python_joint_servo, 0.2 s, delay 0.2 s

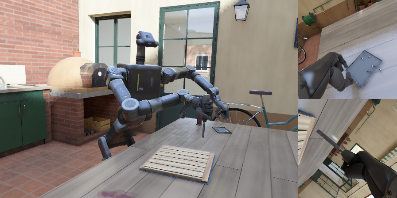R joints 62 11 -66 91 -17 -76 -23, 642 -47 985, 75 -65 -11, 63 76 -18, 0, tips 35 63 103, 20 37 70, 6 35 70, -9 31 65, -21 29 64. L joints 60 104 -85 110 72 -31 55, 348 522 828, 2 -28 -96, -85 -51 13, 5, tips 18 -33 107, 18 -62 108, 7 -44 74, -10 -40 66, -21 -39 59. Torso joints 261. Base. Camera 1284 -922 1198, -77 62 -14, 62 78 3
right.servo_j([1.078, 0.197, -1.154, 1.588, -0.291, -1.328, -0.399])
right.gripper.move(0.000)
right.move_thumb(0.035, 0.063, 0.103)
right.move_index(0.020, 0.037, 0.070)
right.move_middle(0.006, 0.035, 0.070)
right.move_ring(-0.009, 0.031, 0.065)
right.move_little(-0.021, 0.029, 0.064)
left.servo_j([1.046, 1.812, -1.477, 1.918, 1.252, -0.542, 0.959])
left.gripper.move(0.005)
left.move_thumb(0.018, -0.033, 0.107)
left.move_index(0.018, -0.062, 0.108)
left.move_middle(0.007, -0.044, 0.074)
left.move_ring(-0.010, -0.040, 0.066)
left.move_little(-0.021, -0.039, 0.059)
torso.move(0.261)
base.move(0.000, 0.000, 0.000)

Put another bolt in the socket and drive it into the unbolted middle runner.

right.servo_j([1.079, 0.197, -1.150, 1.590, -0.284, -1.330, -0.401])
right.move_thumb(0.035, 0.065, 0.101)
right.move_index(0.021, 0.046, 0.054)
right.move_middle(0.006, 0.042, 0.057)
right.move_ring(-0.010, 0.043, 0.053)
right.move_little(-0.022, 0.041, 0.049)
left.servo_j([1.084, 1.709, -1.509, 1.692, 1.982, -0.503, -0.124])
left.move_little(-0.022, -0.039, 0.060)
